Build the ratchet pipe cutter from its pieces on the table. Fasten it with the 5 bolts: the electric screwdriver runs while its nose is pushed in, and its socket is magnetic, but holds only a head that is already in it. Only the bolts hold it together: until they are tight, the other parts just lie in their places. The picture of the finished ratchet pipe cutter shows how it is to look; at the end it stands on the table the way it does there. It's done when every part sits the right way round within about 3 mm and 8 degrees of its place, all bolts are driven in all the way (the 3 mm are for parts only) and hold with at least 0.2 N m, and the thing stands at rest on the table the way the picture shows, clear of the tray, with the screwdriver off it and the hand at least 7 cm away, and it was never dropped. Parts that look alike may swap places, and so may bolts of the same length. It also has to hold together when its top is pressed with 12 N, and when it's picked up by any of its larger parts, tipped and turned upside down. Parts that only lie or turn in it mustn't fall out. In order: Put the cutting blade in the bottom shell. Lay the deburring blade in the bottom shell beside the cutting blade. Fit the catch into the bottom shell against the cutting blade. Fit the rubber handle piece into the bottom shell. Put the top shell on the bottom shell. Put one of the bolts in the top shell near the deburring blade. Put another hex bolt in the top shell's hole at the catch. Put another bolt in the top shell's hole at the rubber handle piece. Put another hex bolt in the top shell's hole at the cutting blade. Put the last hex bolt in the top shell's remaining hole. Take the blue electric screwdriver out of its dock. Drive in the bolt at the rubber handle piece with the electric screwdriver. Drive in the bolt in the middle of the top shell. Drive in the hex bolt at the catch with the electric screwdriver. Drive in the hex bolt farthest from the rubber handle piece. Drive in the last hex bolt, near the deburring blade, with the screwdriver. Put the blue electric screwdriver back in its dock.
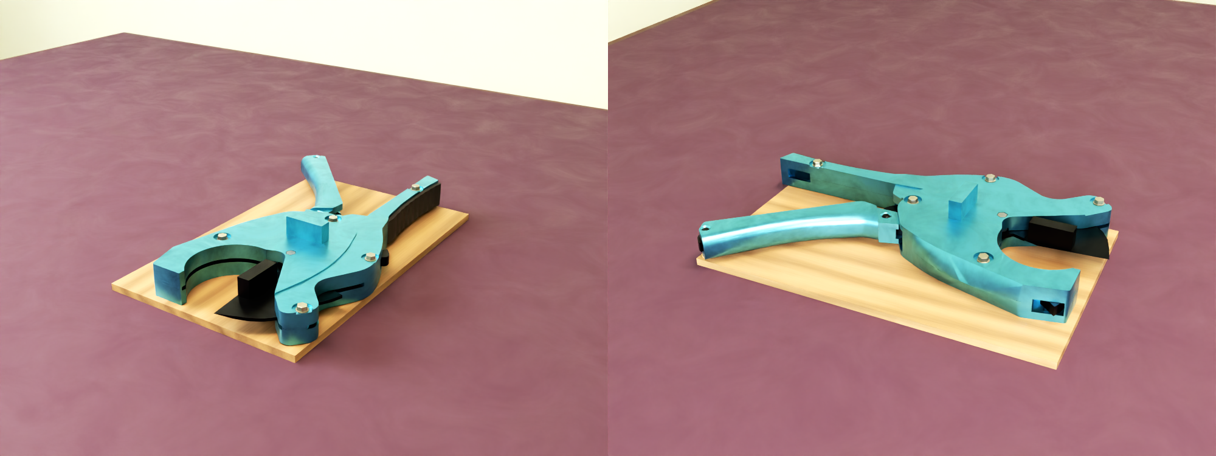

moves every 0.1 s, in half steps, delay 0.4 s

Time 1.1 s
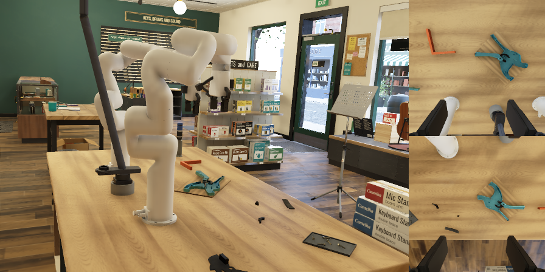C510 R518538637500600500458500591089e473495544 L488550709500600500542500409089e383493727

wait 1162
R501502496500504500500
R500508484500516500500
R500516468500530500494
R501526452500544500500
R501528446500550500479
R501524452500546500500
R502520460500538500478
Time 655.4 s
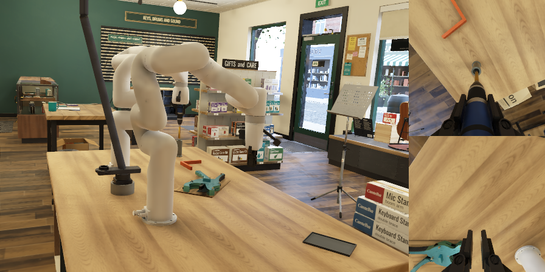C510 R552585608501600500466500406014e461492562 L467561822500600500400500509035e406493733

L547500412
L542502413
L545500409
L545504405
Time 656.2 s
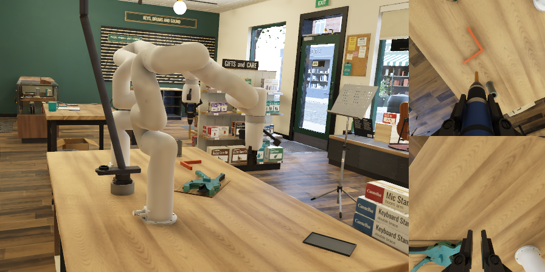C510 R552585608501600500466500406014e461492562 L486559784500600500400500510035e412493706

L543510411e498510469
L543510409
L545508411
L544506413
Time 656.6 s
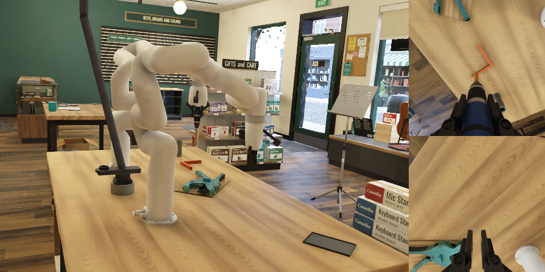C510 R552585608501600500466500406014e461492562 L496561764501600500400500510035e412495698

L545506407e504508482
L546506403500500498500
L545508405
L545508411
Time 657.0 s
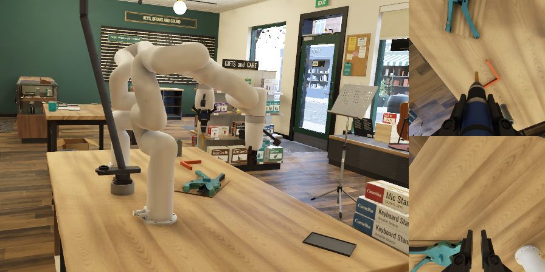C510 R552585608501600500466500406014e461492562 L506563745500600500400500509035e412497693

L545508411
L542506413e525516479
L542510413
L537522422
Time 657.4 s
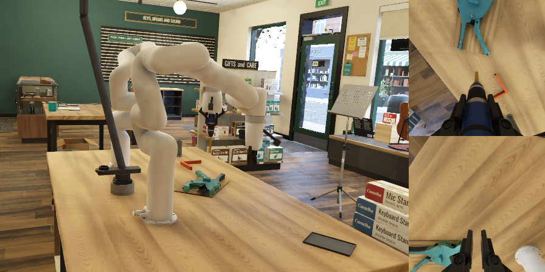C510 R552585608501600500466500406014e461492562 L514565726501600501400501509035e413498691

L527532447
L516538472
L505534491
L500518500
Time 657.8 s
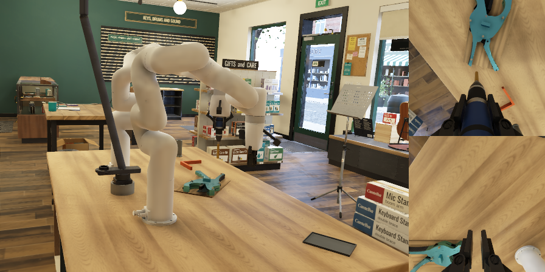C510 R552585608501600500466500406014e461492562 L525568705501600500400500510035e420503685

L500504502
hold
hold
hold
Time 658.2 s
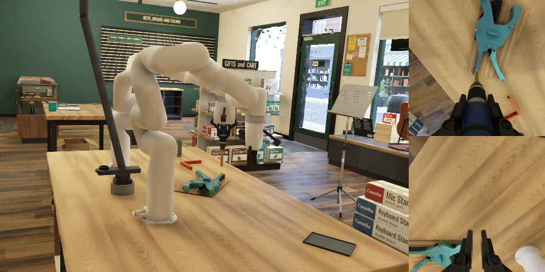C510 R552585608501600500466500406014e461492562 L528576699501600500400501509035e422505682

hold
hold
hold
hold
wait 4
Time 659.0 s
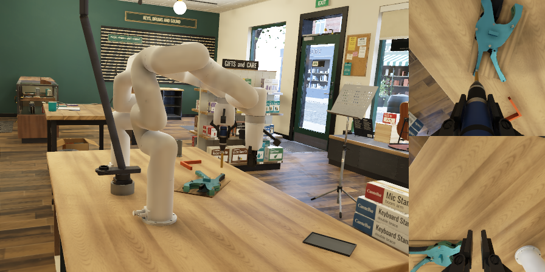C510 R552585608501600500466500406014e461492562 L528576699501600500400501509035e422505682

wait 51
L500500500
L501504504498500502500
L501510506496500501500
L501510504
L500510498
L500512498
L500512502
L500510502
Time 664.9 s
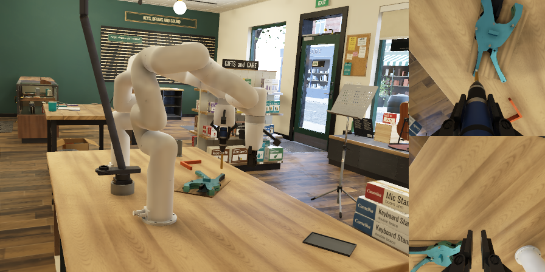C510 R552585608501600500466500406014e461492562 L528578700500600498400501509035e423505683

L500510500
L500512500
L500512500
L500510500
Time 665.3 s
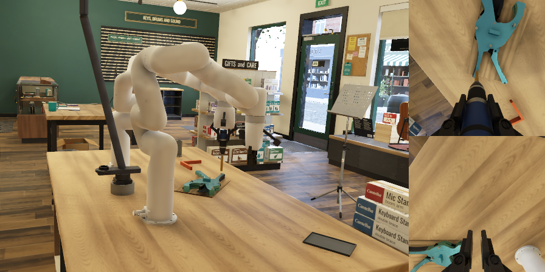C510 R552585608501600500466500406014e461492562 L528581700500600498400501509035e423505682

L500510500
L500512500
hold
L498510500
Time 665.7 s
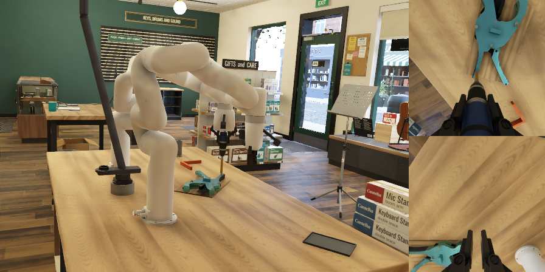C510 R552585608501600500466500406014e461492562 L528583700500600498400501509035e424506682

hold
L500508500
L500510500
hold
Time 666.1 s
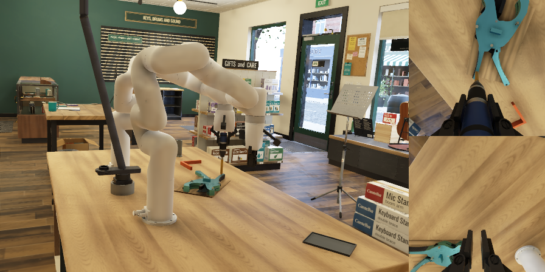C510 R552585608501600500466500406014e461492562 L528584700500600498400500509035e424506682

L498510498
hold
L498510500
L500510500
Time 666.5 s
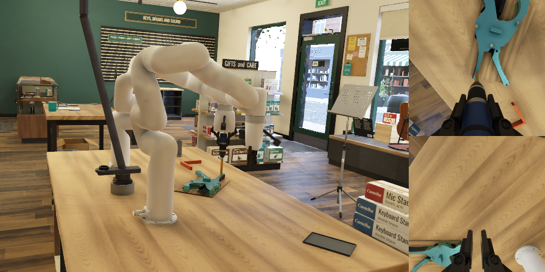C510 R552585608501600500466500406014e461492562 L528584700500600498400500509035e425506682

hold
L498510500
L498510500
hold
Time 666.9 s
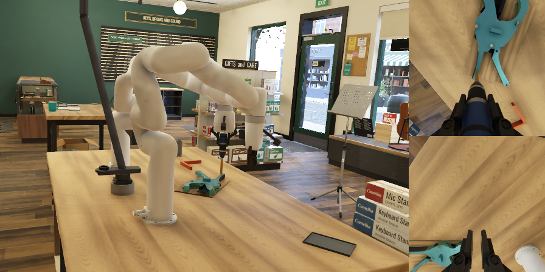C510 R552585608501600500466500406014e461492562 L528585700500600498400500509035e425506681

L500510500
hold
hold
L498512500
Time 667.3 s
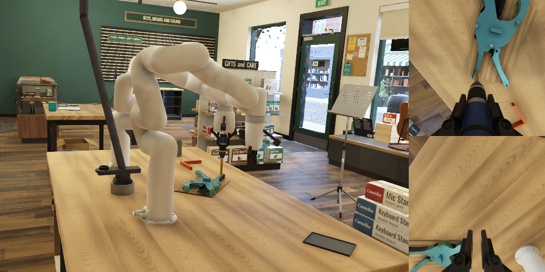C510 R552585608501600500466500406014e461492562 L528585700500600498400500509035e425506681

hold
hold
hold
hold
